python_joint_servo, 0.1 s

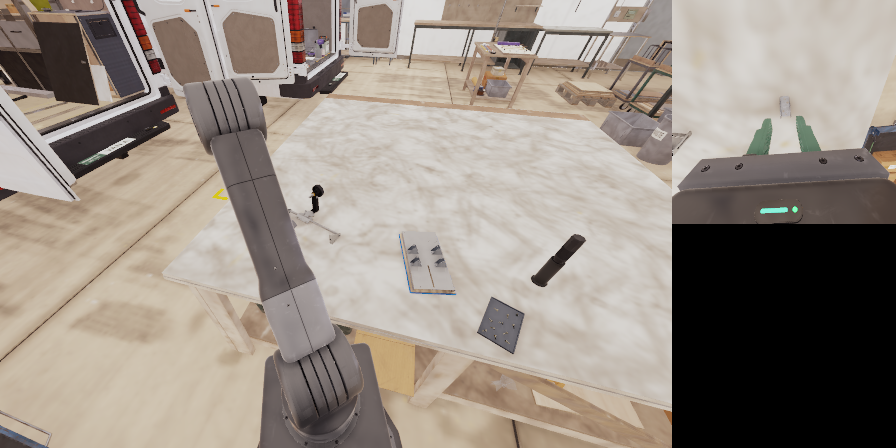R joints -20 49 88 12 37 -54, 557 146 61, 6 15 -99, -91 42 0, 34. Torso joints 449. Base. Camera -86 -10 736, 73 -10 -68, -13 -99 0
arm.servo_j([-0.356, 0.853, 1.538, 0.202, 0.646, -0.935])
arm.gripper.move(0.034)
torso.move(0.449)
base.move(0.000, 0.000, 0.000)

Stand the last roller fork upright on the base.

arm.servo_j([-0.402, 0.881, 1.504, 0.043, 0.724, -0.762])
